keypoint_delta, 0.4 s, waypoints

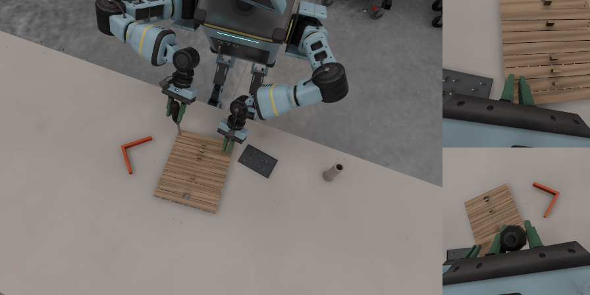R -133 830 522, -24 83 -50, -90 0 44, 35. L 66 994 463, -22 86 -46, -86 5 51, 11. Base. Camera 1811, 4 90 43, 100 -5 0

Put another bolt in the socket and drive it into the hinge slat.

R502520528468502518530501487 L551488452564533592576530597 B500500500
